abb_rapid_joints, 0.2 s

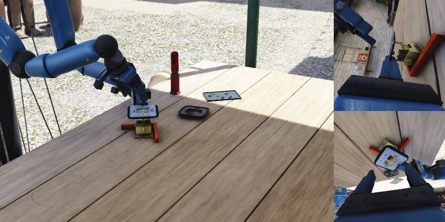R joints -14 32 80 27 -97 -58, 617 25 165, 9 48 -87, -98 18 0, 82. L joints 8 2 76 97 -51 -14, 590 109 93, 72 -69 -4, -2 3 -100, 4. Torso joints 662. Base. Camera 1519 -1169 740, -50 77 -39, 84 54 -2
T_ROB_R: MoveAbsJ [-14.2,32.0,79.5,27.2,-97.0,-58.5], vmax, fine, tool0;
T_ROB_R: g_MoveTo 82.1;
T_ROB_L: MoveAbsJ [7.7,1.5,76.5,97.0,-51.4,-14.3], vmax, fine, tool0;
T_ROB_L: g_MoveTo 3.6;
Set_torso [662.0];
Set_base [0.0,0.0,0.0];

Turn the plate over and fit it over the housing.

T_ROB_L: MoveAbsJ [7.9,1.9,75.0,98.1,-51.8,-15.8], vmax, fine, tool0;
T_ROB_L: g_MoveTo 0.0;
Set_base [0.0,-0.2,0.0];
